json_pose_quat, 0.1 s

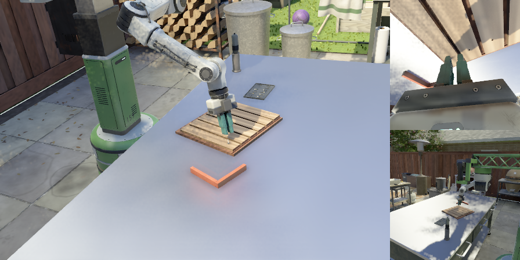R 719 -370 820, 24 -18 -95, 57 82 -1, 13. Base. Camera 1254 -1514 1559, -44 75 -50, 89 45 -10
{"arm": {"position": [0.719, -0.370, 0.820], "rotation": [0.144, 0.296, 0.943, -0.051], "gripper": 0.013}, "base": [0.000, 0.000, 0.000]}

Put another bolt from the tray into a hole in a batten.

{"arm": {"position": [0.719, -0.322, 0.829], "rotation": [0.075, 0.266, 0.961, -0.026]}}
